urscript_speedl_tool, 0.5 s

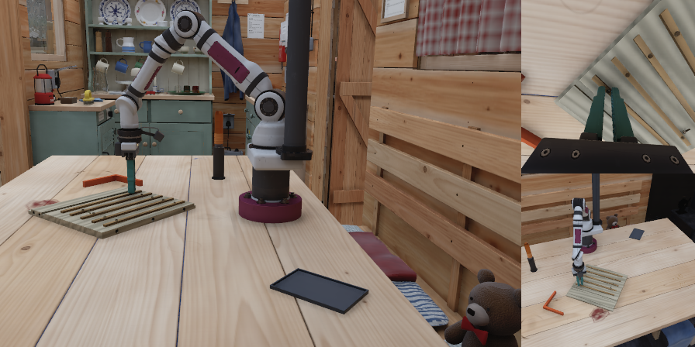R -366 354 1341, 0 100 0, 12 0 -99, 10. Camera 1149, 1 22 98, 100 -2 0

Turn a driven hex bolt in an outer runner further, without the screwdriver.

speedl(in_tool([-0.001, 0.002, -0.004, 0.00, 0.00, 0.07]), a=5)
rq_move(254)
